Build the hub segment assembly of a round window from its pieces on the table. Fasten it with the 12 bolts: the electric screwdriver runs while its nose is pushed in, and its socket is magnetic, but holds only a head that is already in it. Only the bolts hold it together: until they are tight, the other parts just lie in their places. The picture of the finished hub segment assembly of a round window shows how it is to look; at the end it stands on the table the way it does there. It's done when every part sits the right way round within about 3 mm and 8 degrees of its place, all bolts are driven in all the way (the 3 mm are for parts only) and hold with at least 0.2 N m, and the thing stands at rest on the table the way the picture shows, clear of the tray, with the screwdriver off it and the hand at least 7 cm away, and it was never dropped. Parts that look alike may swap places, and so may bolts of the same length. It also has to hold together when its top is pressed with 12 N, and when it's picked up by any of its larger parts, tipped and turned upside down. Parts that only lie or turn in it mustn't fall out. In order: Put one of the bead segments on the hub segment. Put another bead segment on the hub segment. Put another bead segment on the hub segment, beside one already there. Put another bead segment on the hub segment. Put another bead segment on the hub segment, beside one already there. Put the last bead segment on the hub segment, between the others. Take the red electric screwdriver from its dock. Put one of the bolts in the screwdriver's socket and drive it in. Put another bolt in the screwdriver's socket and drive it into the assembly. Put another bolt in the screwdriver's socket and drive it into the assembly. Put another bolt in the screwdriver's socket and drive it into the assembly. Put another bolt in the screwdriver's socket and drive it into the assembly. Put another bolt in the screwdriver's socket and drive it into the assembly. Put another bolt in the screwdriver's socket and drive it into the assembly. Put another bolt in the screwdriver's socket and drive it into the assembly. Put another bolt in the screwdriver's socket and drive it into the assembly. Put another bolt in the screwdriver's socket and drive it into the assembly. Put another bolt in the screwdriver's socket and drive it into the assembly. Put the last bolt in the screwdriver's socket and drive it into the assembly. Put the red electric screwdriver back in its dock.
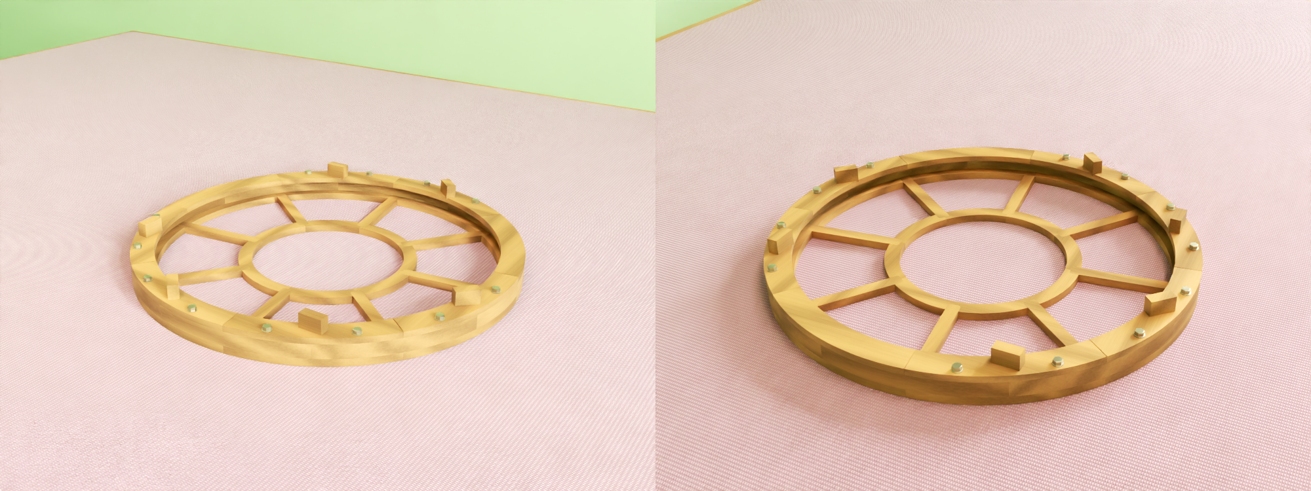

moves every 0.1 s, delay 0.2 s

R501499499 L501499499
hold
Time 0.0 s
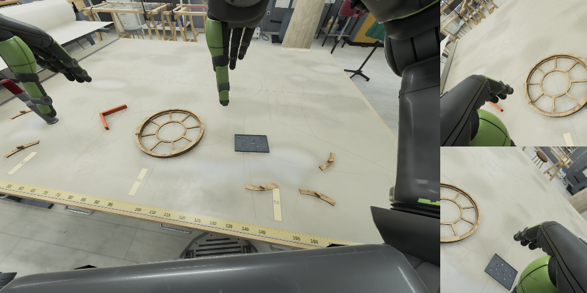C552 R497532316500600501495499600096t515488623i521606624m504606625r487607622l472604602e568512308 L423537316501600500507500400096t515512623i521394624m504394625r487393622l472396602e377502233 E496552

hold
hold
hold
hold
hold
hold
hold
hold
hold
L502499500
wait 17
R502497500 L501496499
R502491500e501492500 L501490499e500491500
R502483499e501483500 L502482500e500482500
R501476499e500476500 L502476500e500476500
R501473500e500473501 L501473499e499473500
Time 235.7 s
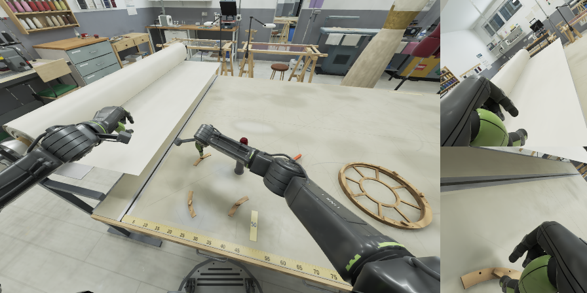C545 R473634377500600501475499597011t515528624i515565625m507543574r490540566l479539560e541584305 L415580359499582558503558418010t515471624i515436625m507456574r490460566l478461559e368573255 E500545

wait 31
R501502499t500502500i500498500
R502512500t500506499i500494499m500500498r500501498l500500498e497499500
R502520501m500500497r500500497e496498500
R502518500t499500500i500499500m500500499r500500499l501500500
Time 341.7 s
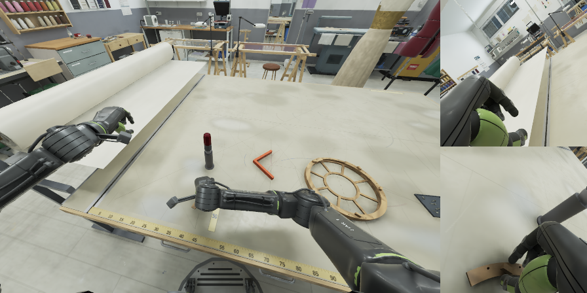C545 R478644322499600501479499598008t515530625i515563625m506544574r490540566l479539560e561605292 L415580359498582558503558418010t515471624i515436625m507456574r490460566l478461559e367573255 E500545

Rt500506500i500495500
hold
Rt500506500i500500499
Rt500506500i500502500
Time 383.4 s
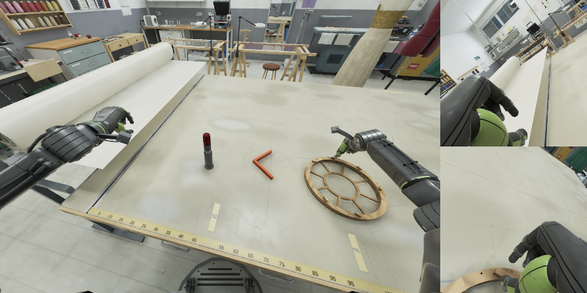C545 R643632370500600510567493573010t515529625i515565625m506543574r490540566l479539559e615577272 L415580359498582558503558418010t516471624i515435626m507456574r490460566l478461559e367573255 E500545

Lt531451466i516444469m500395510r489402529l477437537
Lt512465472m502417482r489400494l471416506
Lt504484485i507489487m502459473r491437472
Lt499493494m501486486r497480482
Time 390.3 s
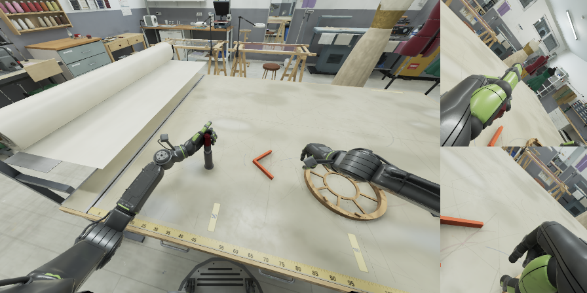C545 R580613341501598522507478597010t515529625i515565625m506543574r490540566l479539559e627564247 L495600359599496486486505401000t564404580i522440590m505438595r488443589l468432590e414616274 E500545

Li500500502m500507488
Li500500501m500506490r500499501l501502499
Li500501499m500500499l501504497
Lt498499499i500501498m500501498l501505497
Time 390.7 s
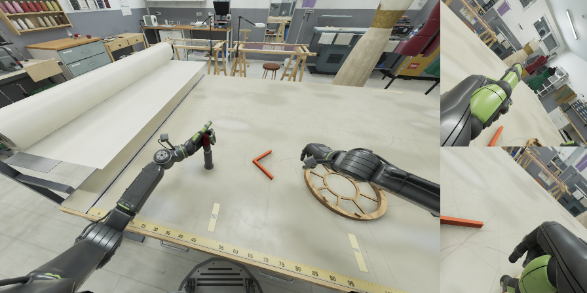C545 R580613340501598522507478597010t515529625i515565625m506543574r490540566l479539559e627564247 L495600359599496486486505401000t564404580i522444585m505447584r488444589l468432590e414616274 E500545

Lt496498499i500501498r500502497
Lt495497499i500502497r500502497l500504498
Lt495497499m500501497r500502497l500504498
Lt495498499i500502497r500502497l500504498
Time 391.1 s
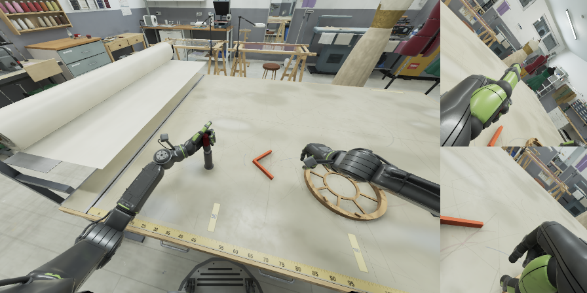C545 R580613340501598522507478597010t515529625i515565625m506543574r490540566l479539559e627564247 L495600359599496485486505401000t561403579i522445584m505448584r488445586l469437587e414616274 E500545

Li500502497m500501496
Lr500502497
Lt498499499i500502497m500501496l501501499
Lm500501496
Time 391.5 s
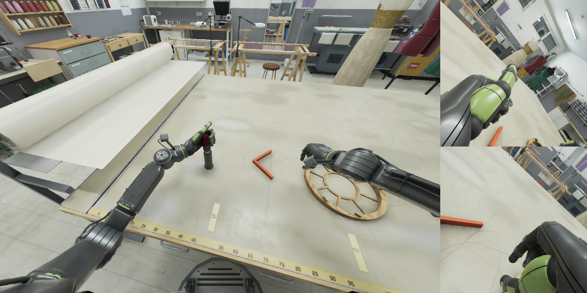C545 R580613340501598522507478597010t515529625i515565625m506543574r490540566l479539559e627564247 L495600359599496485486506401000t556401578i522447582m505449583r488447583l469440585e414616274 E500545

L498499498i500502497r500501497
L498493498m500501496r500501497l500501499
L498486498
L498480498i500501497m500501496r500501497
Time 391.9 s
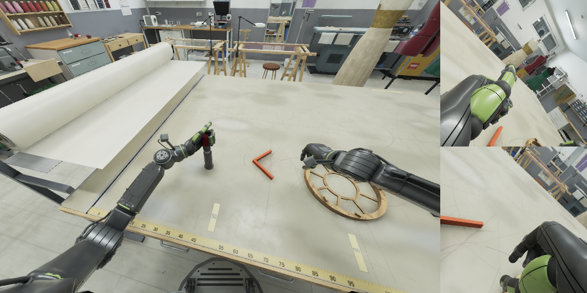C545 R580613340501598522507478597010t515529625i515565625m506543574r490540566l479539559e627564247 L495600359599496485486505401000t554400578i522448581m505450582r488449582l470440584e414616274 E500545

L498475498i500501497m500501496r500501497l500501499
L499468499i500501497r500501497
L499462499500500501500i500501497m500501496r500501497l500501499
L499459499i500501497r500501497l500501499
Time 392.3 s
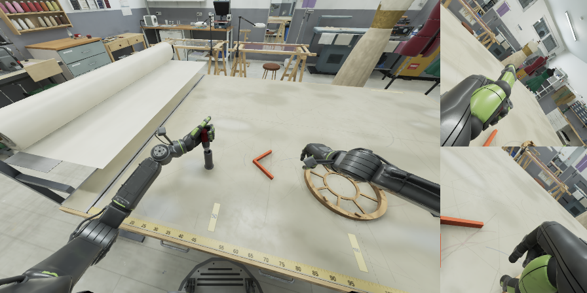C545 R580613340501598522507478597010t515529625i515565625m506543574r490540566l479539559e627564247 L495591359599495486486505401000t554400577i522450580m505452581r488451581l470441583e411613276 E500545

L499459499m500501496r500501497
L499459498i500501497r500501497l500501499e486476515
L499459497500501500500i500501496m500501496r500501497l500501499
L500459494496505495500r500501497
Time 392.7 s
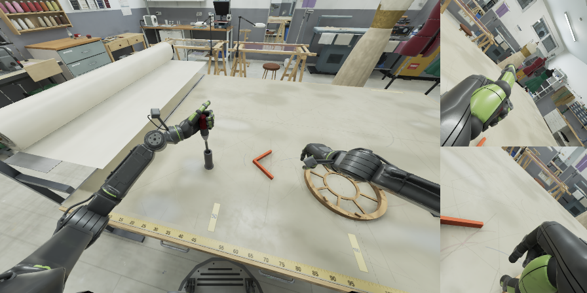C545 R580613340501598522507478597010t515529625i515565625m506543574r490540566l479539559e627564247 L495574359599496486486504401000t554400577i522451580m505454580r488452580l470442582e405605282 E500545

L502462491491511489500i500501496m500501496r500501497l500501499
L504465490487515484500m500500496r500501497
L505469490484516483500i500501496m500500495l500501499
L504475491486514487500m500500495r500501497
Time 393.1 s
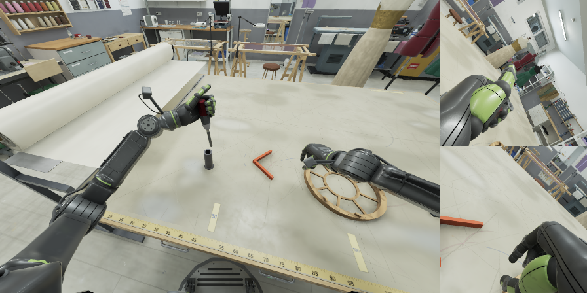C545 R580613340501598522507478597010t515529625i515565625m506543574r490540566l479539559e627564247 L496557356595482476475497403000t554400577i522453579m505455579r488454579l469443582e404599287 E500545

L502482492490511491500i500501496
L500490495495506495500m500500495r500501497l501501499
Lr500501496
L499498499500500500500i500501496m500500495
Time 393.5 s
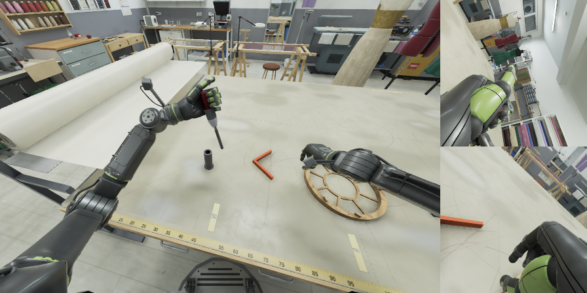C545 R580613340501598522507478597010t515529625i515565625m506543574r490540566l479539559e627564247 L497547352584460464455485412000t554400577i522454578m505456578r488455578l469444581e410600291 E500545

Ll500501499
Li500500496m500500495r500501496
Li500500495l500501499
Ll500501499
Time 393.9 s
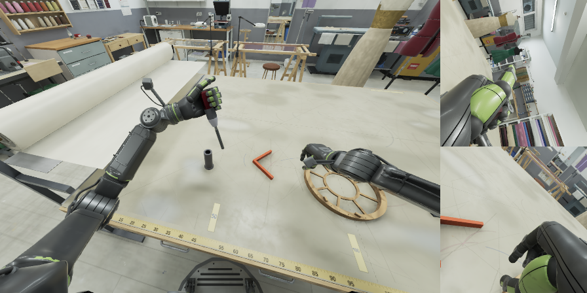C545 R580613340501598522507478597010t515529625i515565625m506543574r490540566l479539559e627564247 L497546352584459464455485412000t554400577i522456577m505458577r488457577l470444580e411600291 E500545

Lm500500495
Lt503501501i500500495r500500496l500501499
Lt506502502
Lt508504502m500499495r500500496l500501499
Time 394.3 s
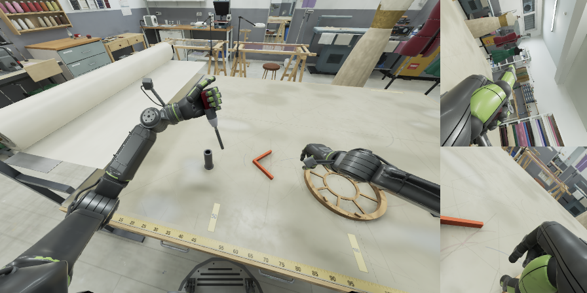C545 R580613340501598522507478597010t515529625i515565625m506543574r490540566l479539559e627564247 L497547352584460464455485412000t554400577i522456577m505459576r489458577l470445580e411600291 E500545

Lt507504501i500500495r500500496
Lm500499495l500501499
Lr500500496
Lt499499500m500499495r500500496l500501499
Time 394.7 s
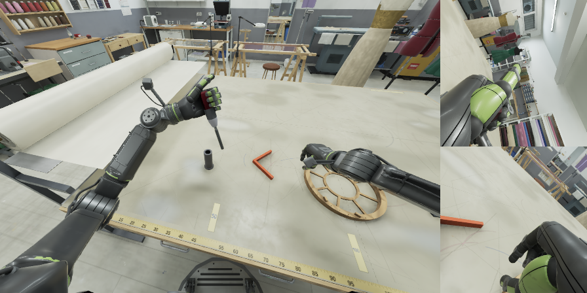C545 R580613340501598522507478597010t515529625i515565625m506543574r490540566l479539559e627564247 L497547352584460464455485412000t563404579i522457576m505459576r489459576l470446579e411600291 E500545

Lt495497499i500500495
Lt493497499m500499495r500500496l500501499
hold
Lt499500500m500499494r500500496
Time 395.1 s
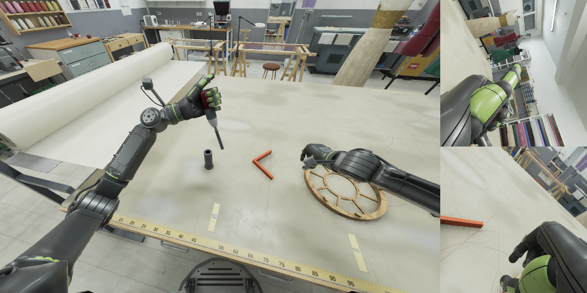C545 R580613340501598522507478597010t515529625i515565625m506543574r490540566l479539559e627564247 L497547352584460464455485412000t562403579i522458575m505460575r489459575l470447579e411600291 E500545

Lt503501501l500501499
Lr500500496
hold
Lt503501500i501500495m500499494r500500496
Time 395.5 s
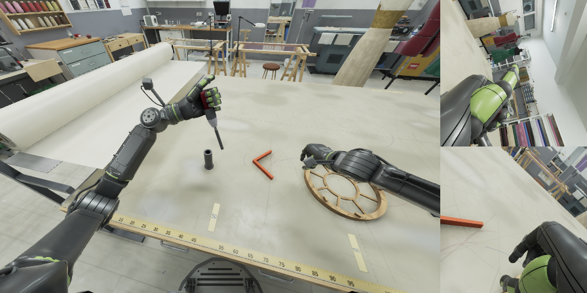C545 R580613340501598522507478597010t515529625i515565625m506543574r490540566l479539559e627564247 L497547352584460464455485412000t560403579i521459575m505461575r489460575l470448579e411600291 E500545

hold
Lt502501500r500500495
Ll501501499
Li500499495
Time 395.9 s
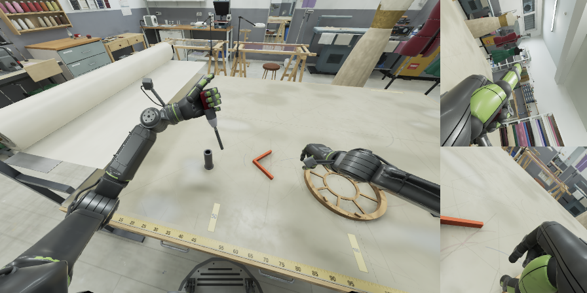C545 R580613340501598522507478597010t515529625i515565625m506543574r490540566l479539559e627564247 L497547352584460464455485412000t564404579i522459575m505461574r489461574l470448578e411600291 E500545

hold
Ll500501499
Li500499495m500499494
hold
hold
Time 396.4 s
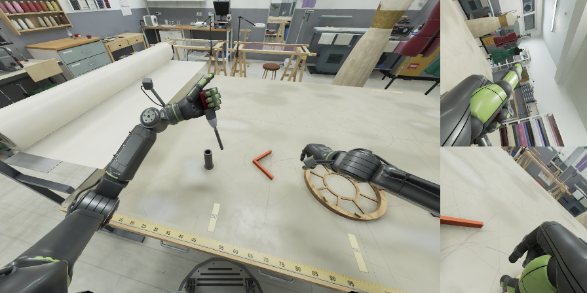C545 R580613340501598522507478597010t515529625i515565625m506543574r490540566l479539559e627564247 L497547352584460464455485412000t565404579i522460574m505462574r489461574l471449578e411600291 E500545

Li500499495l500501499
hold
hold
Li500499495m500498494
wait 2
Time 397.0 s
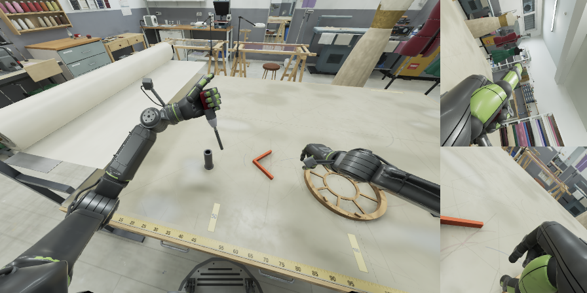C545 R580613340501598522507478597010t515529625i515565625m506543574r490540566l479539559e627564247 L497547352584460464455485412000t565404579i522460574m505462573r489462574l471450578e411600291 E500545

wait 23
B500498500
B499495500
B497490500
B496484500
B495479500
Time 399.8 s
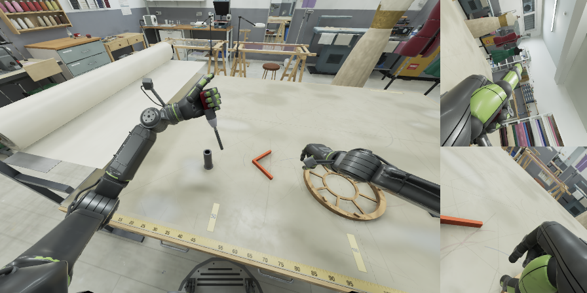C545 R581613340501598522507478597010t515529625i515565625m506543574r490540566l479539559e627564247 L498547352584459464455485412000t565404579i522460574m505462573r489462574l471450578e411600291 E500545

B494475500
B493471500
B492466500
B491462499
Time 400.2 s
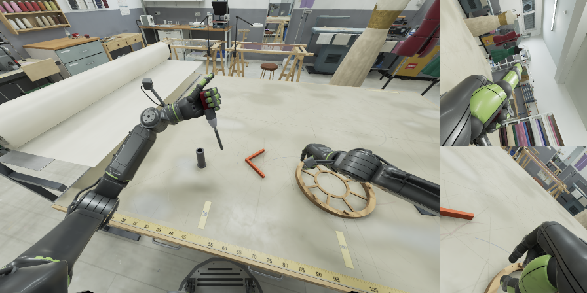C545 R580613340501598522507478597010t515529625i515565625m506543574r490540566l479539559e626564247 L498547352584459464455485412000t565404579i522460574m505462573r489462574l471450578e409600291 E500545

B490458499
B489455500
B488452500
B487448500
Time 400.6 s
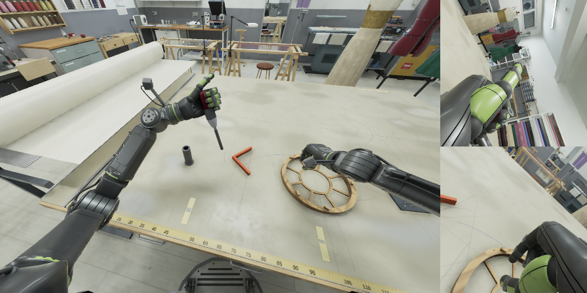C545 R580613340501598522507478597010t515529625i515565625m506543574r490540566l479539559e627564247 L498547352584459464455485412000t565404579i522460574m505462573r489462574l471450578e411600291 E500545

B487445500
B487443500
B486440499
B485438499
